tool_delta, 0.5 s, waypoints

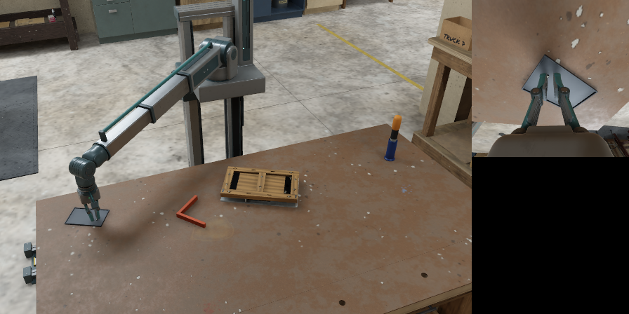R -570 1178 1335, 0 100 0, -86 0 -52, 11. Base. Camera 1209, -1 56 83, 100 2 0

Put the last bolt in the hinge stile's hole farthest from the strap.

R508501501500500564500 B500500500
